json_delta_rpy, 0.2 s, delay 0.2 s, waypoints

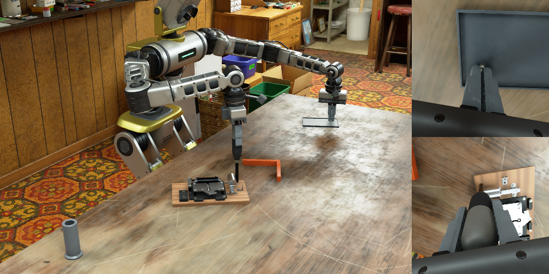R 475 -263 164, 5 4 -100, 64 -76 0, 32. L 531 446 15, -1 3 -100, -97 -24 0, 2. Base. Camera 1278 -1695 853, -50 78 -38, 84 53 -2

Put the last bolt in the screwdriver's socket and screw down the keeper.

{"right": {"position": {"x": -0.4, "y": -1.6, "z": -3.5}, "rotation": {"roll": 0.2, "pitch": -0.1, "yaw": -0.2}, "grip": 0.00}, "left": {"position": {"x": -0.5, "y": -0.3, "z": -0.1}, "rotation": {"roll": -0.1, "pitch": 0.3, "yaw": 0.0}, "grip": 0.00}, "base": {"forward": 0.0, "left": -0.1, "turn_left": -0.1}}
